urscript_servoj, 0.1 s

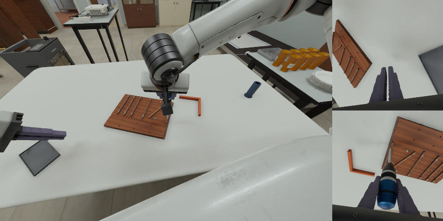R joints 124 27 -115 123 -99 82 -62, 461 -146 180, 49 -23 -84, 42 91 0, 38. L joints 39 63 -32 91 100 -81 32, 488 304 80, 15 -57 -81, -23 77 -59, 5. Torso joints 287. Base. Head -20 50. Camera 143 -26 492, 60 -22 -77, -34 -94 0
servoj([2.1560, 0.4753, -2.0058, 2.1463, -1.7253, 1.4290, -1.0884]) # right
rq_move(180) # right
servoj([0.6744, 1.0957, -0.5551, 1.5934, 1.7477, -1.4180, 0.5545]) # left
rq_move(244) # left
set_torso([0.287])
set_base([0.000, 0.000, 0.0000])
set_head([-0.3480, 0.8743])

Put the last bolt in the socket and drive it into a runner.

servoj([2.1574, 0.4757, -2.0039, 2.1466, -1.7230, 1.4303, -1.0891]) # right
rq_move(200) # right
servoj([0.7220, 1.0908, -0.5745, 1.5582, 1.6882, -1.4788, 0.4134]) # left
rq_move(246) # left
set_base([0.000, 0.000, 0.0001])
